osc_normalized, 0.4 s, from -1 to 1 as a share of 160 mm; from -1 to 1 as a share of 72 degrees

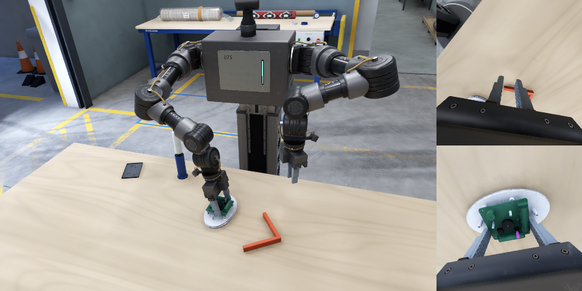R 512 13 40, 3 23 -97, -100 8 -1, 81. L 431 250 153, 0 0 -100, 83 56 0, 24. Base. Camera 1369 365 865, -79 -32 -52, -33 94 -7

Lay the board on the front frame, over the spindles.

[-0.005, 0.002, -0.014, 0.000, 0.000, 0.000, -0.29, 0.000, 0.000, 0.000, 0.000, 0.000, 0.000, 0.56, 0.000, 0.000, 0.000]
